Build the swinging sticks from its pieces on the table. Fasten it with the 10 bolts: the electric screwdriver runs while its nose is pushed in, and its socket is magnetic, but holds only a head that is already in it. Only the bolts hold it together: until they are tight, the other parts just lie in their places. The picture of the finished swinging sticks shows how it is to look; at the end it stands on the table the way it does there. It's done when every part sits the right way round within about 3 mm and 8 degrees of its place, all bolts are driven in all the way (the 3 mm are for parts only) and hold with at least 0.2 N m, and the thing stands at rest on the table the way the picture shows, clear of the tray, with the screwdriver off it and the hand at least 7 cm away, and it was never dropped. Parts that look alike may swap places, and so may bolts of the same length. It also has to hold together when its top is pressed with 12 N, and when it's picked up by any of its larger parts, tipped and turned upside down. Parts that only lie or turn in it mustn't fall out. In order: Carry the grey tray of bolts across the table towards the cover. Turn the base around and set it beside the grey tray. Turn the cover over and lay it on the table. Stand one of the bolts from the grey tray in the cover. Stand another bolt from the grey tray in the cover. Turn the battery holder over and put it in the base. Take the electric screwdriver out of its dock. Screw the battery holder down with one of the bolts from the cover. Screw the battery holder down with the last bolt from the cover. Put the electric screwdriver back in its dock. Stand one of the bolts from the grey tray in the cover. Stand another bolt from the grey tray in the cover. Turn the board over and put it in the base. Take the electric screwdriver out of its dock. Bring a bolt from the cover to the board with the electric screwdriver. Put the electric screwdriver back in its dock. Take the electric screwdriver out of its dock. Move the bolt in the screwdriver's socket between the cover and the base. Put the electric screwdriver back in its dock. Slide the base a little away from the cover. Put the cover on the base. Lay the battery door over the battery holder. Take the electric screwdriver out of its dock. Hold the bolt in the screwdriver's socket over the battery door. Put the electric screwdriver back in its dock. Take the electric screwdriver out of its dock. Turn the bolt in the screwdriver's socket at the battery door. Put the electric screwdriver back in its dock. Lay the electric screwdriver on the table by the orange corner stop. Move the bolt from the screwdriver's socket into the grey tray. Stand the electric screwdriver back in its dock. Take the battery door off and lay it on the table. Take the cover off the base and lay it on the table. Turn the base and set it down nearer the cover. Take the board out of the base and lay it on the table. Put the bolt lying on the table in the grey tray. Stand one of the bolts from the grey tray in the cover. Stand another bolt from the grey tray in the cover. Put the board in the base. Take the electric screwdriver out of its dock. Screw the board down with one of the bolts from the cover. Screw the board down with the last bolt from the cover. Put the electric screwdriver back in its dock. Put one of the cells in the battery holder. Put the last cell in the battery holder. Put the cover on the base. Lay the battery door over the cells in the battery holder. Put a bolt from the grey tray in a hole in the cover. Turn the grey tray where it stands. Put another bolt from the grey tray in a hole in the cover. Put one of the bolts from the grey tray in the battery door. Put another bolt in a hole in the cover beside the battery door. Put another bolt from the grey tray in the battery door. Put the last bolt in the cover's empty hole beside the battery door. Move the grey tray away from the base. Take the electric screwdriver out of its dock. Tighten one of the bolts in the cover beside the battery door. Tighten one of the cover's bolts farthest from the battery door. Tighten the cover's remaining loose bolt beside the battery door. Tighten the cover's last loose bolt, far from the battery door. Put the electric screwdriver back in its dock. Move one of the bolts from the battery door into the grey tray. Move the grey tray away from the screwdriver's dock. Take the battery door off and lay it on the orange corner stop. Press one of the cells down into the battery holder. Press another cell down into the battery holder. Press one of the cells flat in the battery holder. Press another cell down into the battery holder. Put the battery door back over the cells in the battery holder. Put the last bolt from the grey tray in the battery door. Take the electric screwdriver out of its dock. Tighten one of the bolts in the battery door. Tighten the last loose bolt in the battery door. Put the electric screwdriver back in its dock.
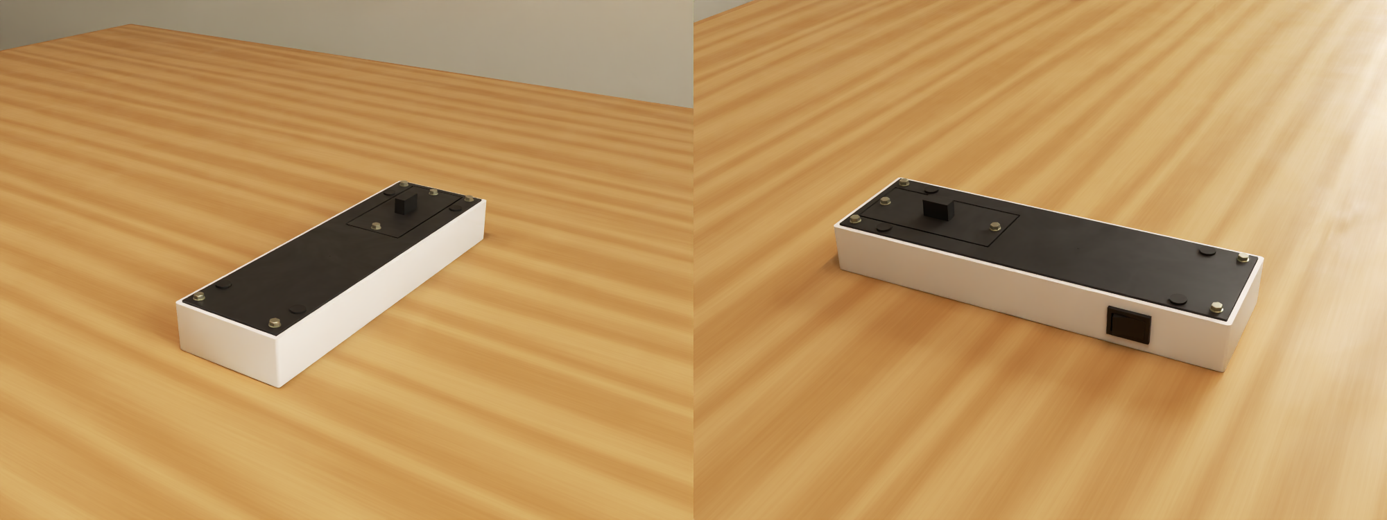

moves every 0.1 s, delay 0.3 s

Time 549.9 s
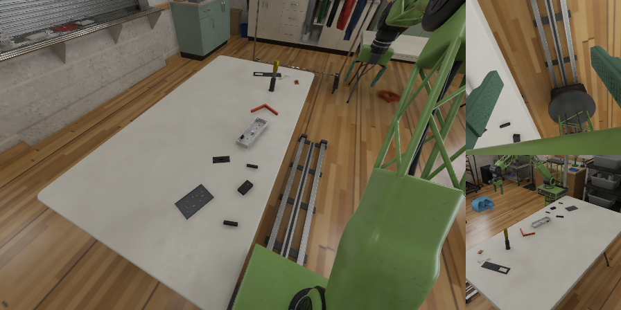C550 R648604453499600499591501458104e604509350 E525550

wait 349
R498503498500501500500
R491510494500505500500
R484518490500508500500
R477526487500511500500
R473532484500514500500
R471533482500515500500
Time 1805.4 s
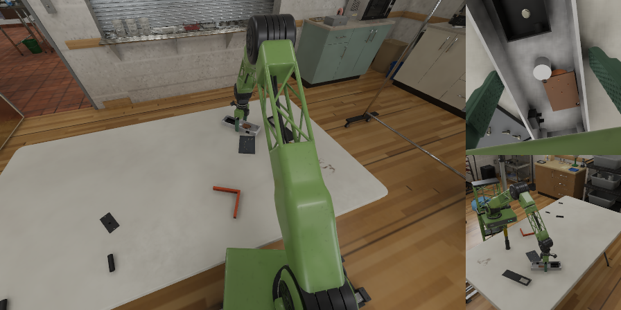C548 R512685483501600500549499587100e526538403 E502548

hold
hold
hold
R500499500500500500491
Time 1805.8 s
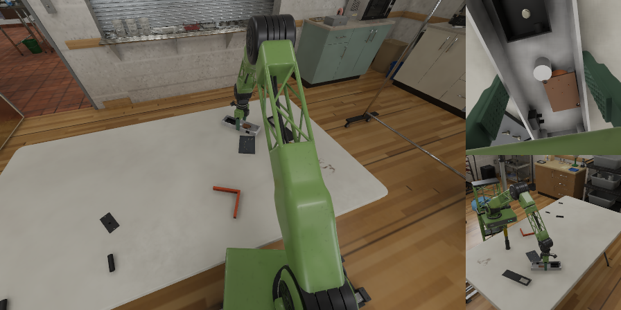C548 R512685483501600500549499587077e526538404 E502548

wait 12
R499495501500497500500
R497489502500493500500
R495489503500486500500
R493494505500479501500
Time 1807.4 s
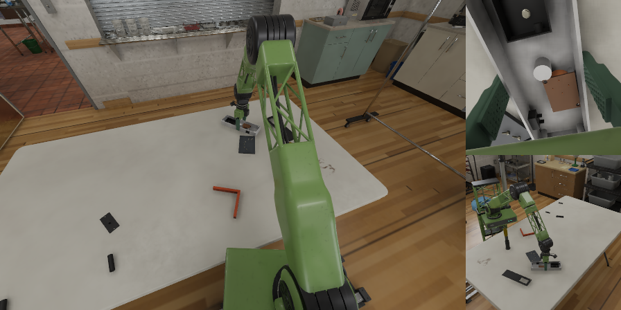C548 R512685483501600500548499588076e526538403 E502548

R492498506501478501500
R493499505501480501500
R496503503500487500500
R499509502500494500500
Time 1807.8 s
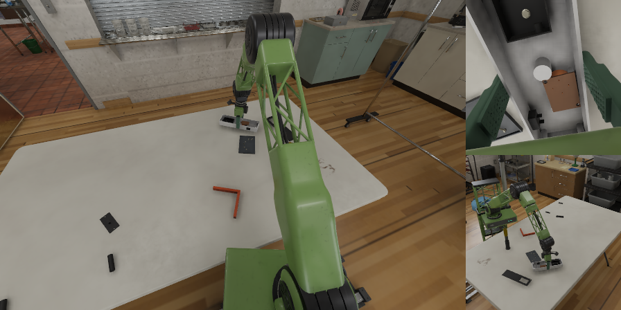C548 R510681485501600500525500597076e525537403 E502548

R500509502
R500505501
R500502500
R500501500
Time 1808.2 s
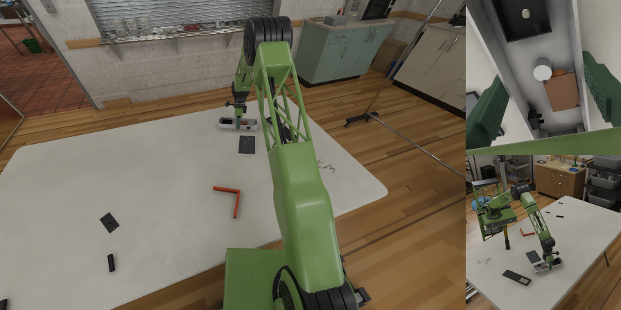C548 R508684486500600501508499600076e524539404 E502548

hold
hold
hold
hold
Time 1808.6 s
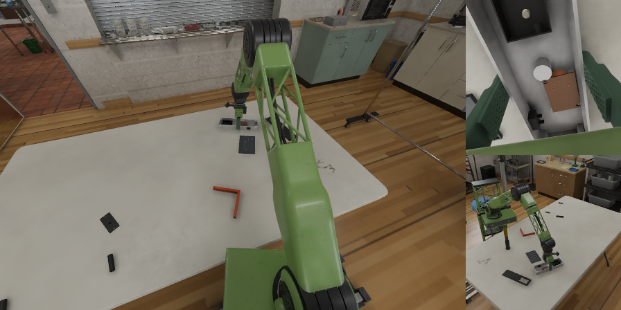C548 R508685487501600501508499600076e523541405 E502548

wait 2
R499501500500500501514
R499501500500500501513
R500500500
hold
R500499500
R500491500
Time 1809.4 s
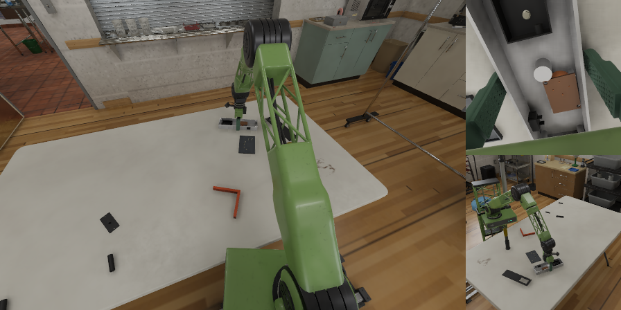C548 R508685487500600501508499600091e523541405 E502548

R501479499
R503472499500504500500
R506473500500510499500
R510480500500518500500
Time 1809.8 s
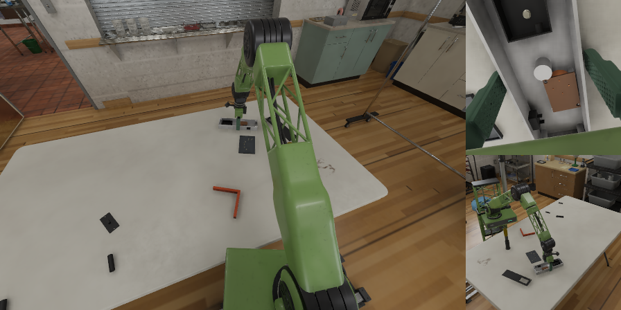C548 R508684486500600501508499600089e524540404 E502548

R514490499500524500500
R516497500500527500500
R516498500500528500500
R516499500500528500500
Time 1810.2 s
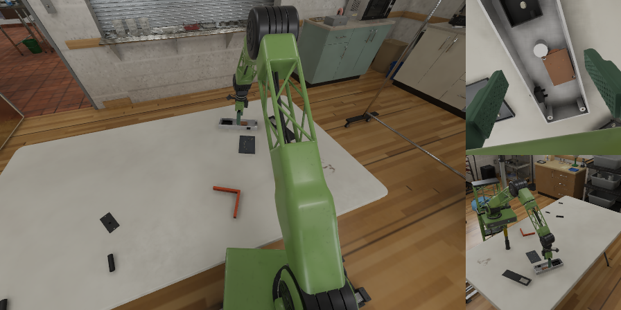C548 R511672486500600501524499597089e526533400 E502548

R516499500500528500500
R516498500500528500500
R515498500500528500500
R515499501500528501500
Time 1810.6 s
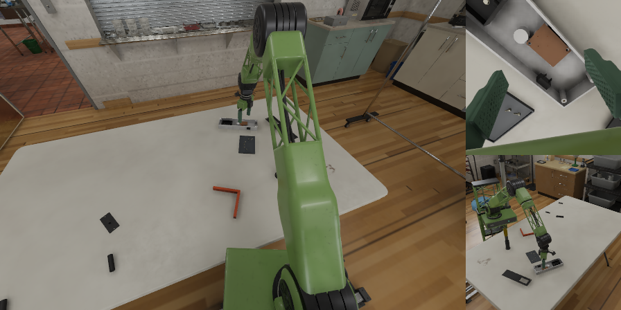C548 R518671486500600501562499578089e530531399 E502548

R516499501500528501500
R517498501500528500500
R516498501500528500500
R515498500500528500500
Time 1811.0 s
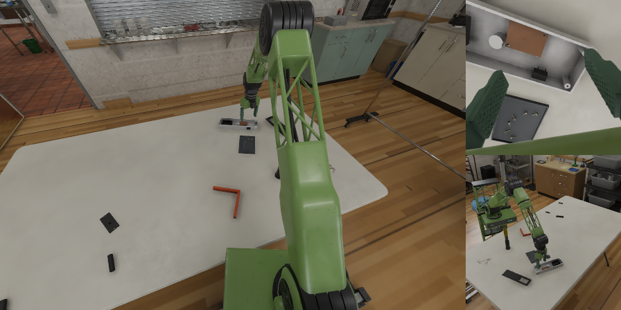C548 R525671487499600500590500544089e535530399 E502548

R515498500500528500500
R515498501500527501500
R515498501500527501495
R515498500500528500500
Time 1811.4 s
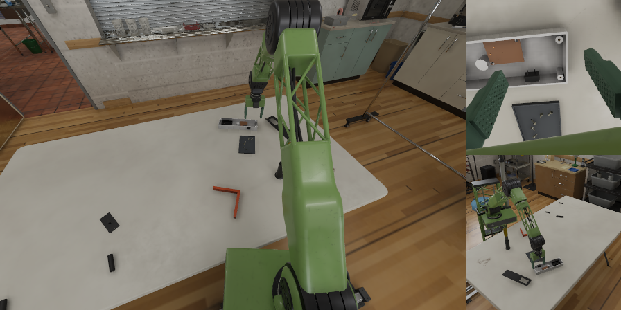C548 R532670487499600500600501502089e539530399 E502548

R515498500500528500500
R516498500500528500500
R516499500500528501500
R516499500500528501500
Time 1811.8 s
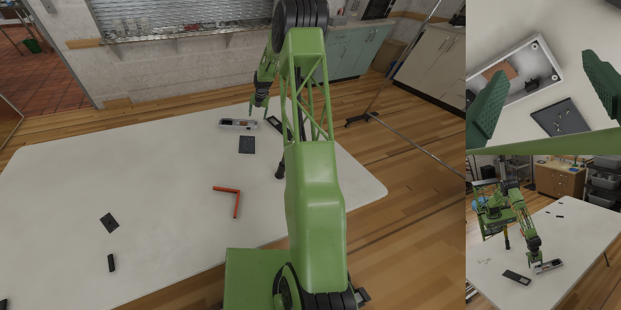C548 R539669487498600501591502460084e543529399 E502548

R516498500500528500500
R516498500500528500500
R516498500500528501500
R516498500500527501500
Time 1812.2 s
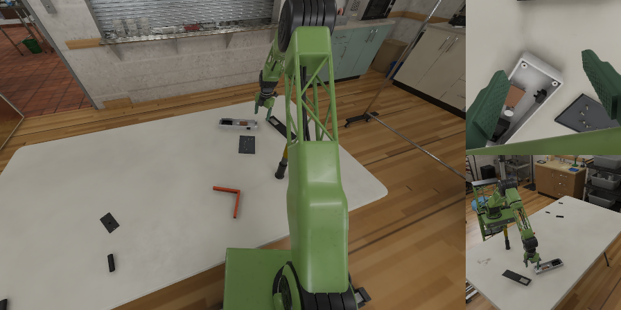C548 R546668488497600501565503424084e548529398 E502548

R516498500500527501500
R516498499500528501500
R516498500500528501500
R515497500500528500500
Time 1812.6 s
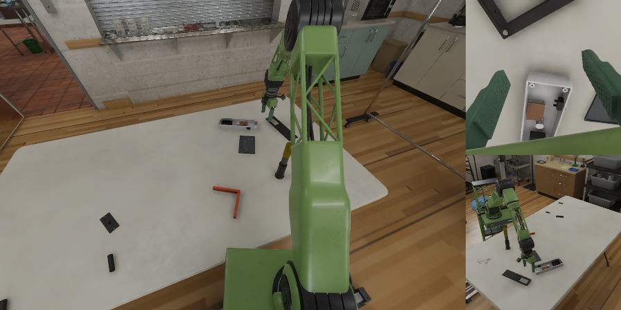C548 R553667488497600502527503404084e552528398 E502548

R516497500500528500500
R516498499500528501500
R517498499500528501500
R516499500500528501500
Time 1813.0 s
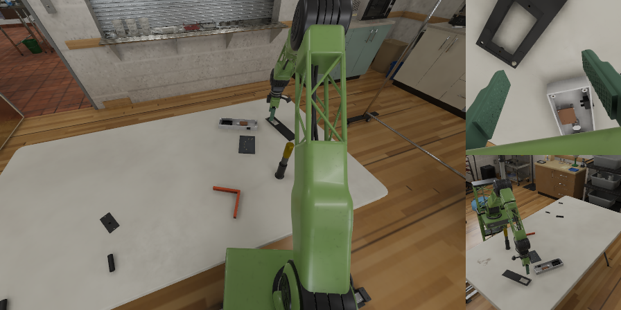C548 R560666488496600503484503401084e556527397 E502548

R516499500500527501500
R516499500499526501500
R514499500499524501500
R510499500500519501500
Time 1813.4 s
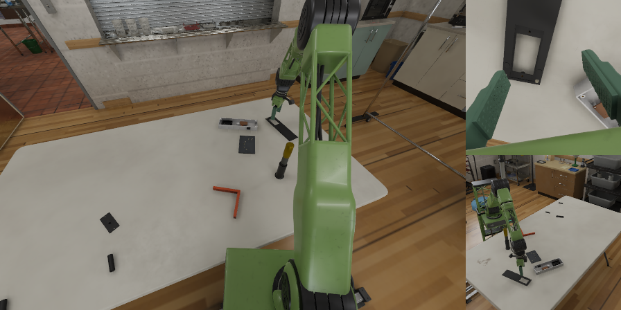C548 R568665487496600505443502418084e561527397 E502548

R507499500500513500500
R504499501500507500500
hold
R501500500
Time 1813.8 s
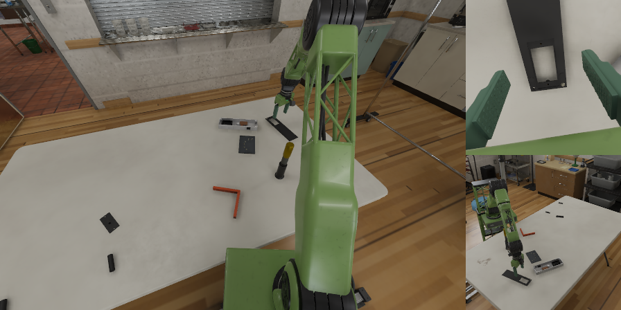C548 R574665487496600505418500443084e565527396 E502548

R500500500500500500500
hold
hold
hold
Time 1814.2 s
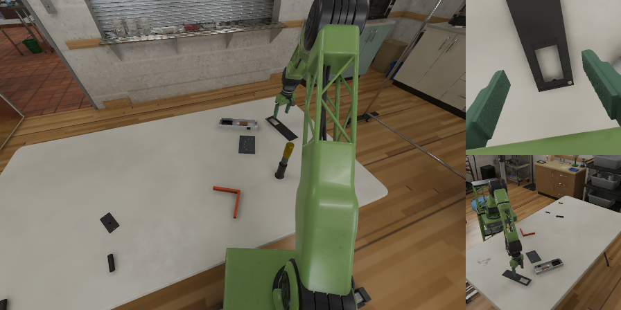C548 R575665487496600505414500448084e565527396 E502548

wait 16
R501504498
R504512493
R506521490
R508526488
R507526488
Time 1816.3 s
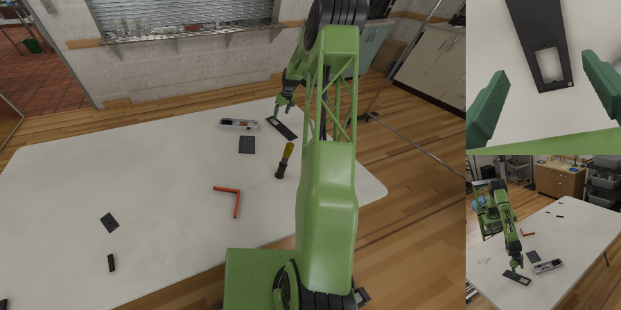C548 R575666487496600505414500448084e565527397 E502548

R505522490
R503517494
R501513497
R500510499
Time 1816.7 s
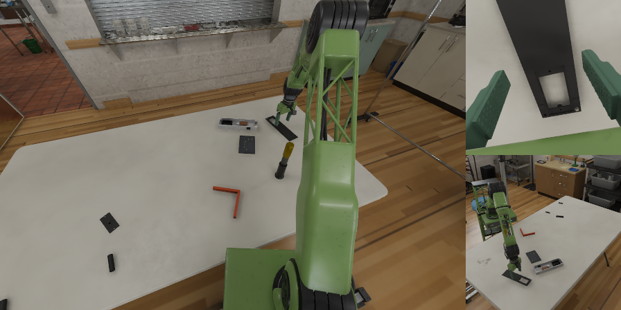C548 R579677482496600506414500448084e568530398 E502548

R500509499
R500508499
R500506500
R500504500
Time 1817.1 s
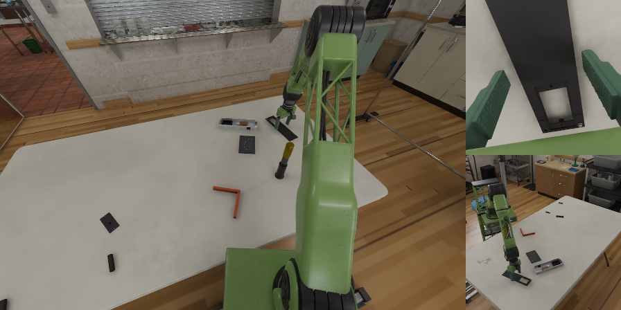C548 R579683480496600505414500449084e569533400 E502548

R500502500
hold
R500500500500500500478
hold
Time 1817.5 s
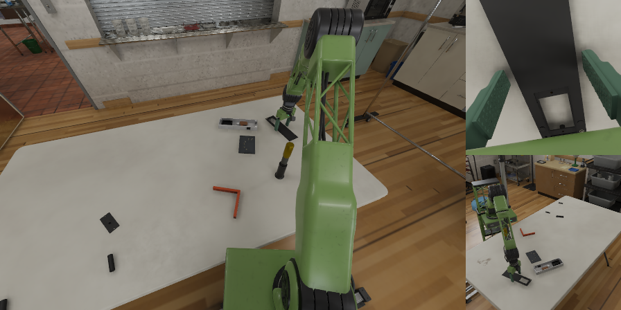C548 R579685480496600505414500449084e569535402 E502548

hold
hold
hold
hold
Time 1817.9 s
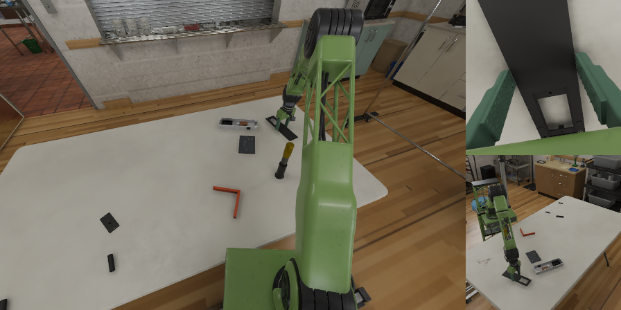C548 R579685480496600506414500449070e569535402 E502548

R500500500500500500490
hold
hold
hold
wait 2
